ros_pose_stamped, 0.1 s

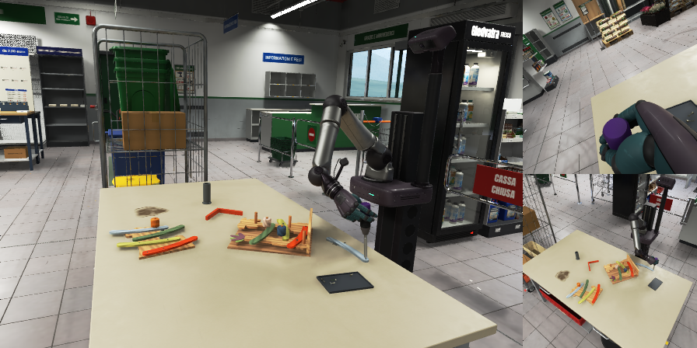R 391 373 175, -77 38 -51, 50 86 -10, 0, tips 17 43 122, 23 55 125, 6 56 124, -11 44 56, -22 42 51. Base. Camera 1209 1304 573, -39 -90 -22, -92 39 3
pose: {position: {x: 0.3913, y: 0.3725, z: 0.1752}, orientation: {x: -0.249, y: -0.834, z: -0.083, w: 0.486}}
gripper: {position: 0.0000}
thumb: {thumb_x: 0.0170, thumb_y: 0.0426, thumb_z: 0.1221}
index: {index_x: 0.0231, index_y: 0.0551, index_z: 0.1247}
middle: {middle_x: 0.0062, middle_y: 0.0564, middle_z: 0.1243}
ring: {ring_x: -0.0108, ring_y: 0.0437, ring_z: 0.0563}
little: {little_x: -0.0218, little_y: 0.0417, little_z: 0.0507}
base: {forward: 0.0000, left: 0.0000, turn_left: 0.000}

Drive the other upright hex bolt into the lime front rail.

pose: {position: {x: 0.3925, y: 0.3736, z: 0.1852}, orientation: {x: -0.250, y: -0.834, z: -0.083, w: 0.486}}
thumb: {thumb_x: 0.0157, thumb_y: 0.0491, thumb_z: 0.1198}
index: {index_x: 0.0224, index_y: 0.0515, index_z: 0.1236}
middle: {middle_x: 0.0058, middle_y: 0.0545, middle_z: 0.1233}
ring: {ring_x: -0.0109, ring_y: 0.0433, ring_z: 0.0560}
little: {little_x: -0.0213, little_y: 0.0418, little_z: 0.0509}
